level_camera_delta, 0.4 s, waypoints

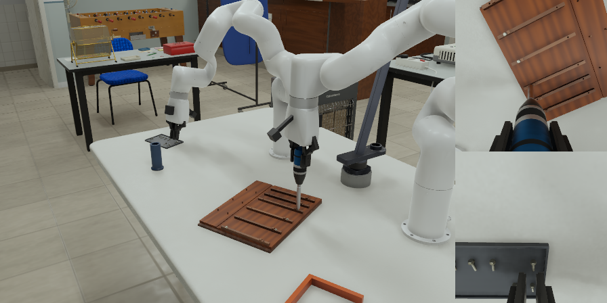R -242 641 1748, -16 97 -19, 74 0 -67, 10. L 192 492 1129, -1 100 1, -48 -1 88, 37. Camera 688, -1 39 92, 100 3 0

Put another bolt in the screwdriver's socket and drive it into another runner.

L502505499500500499490
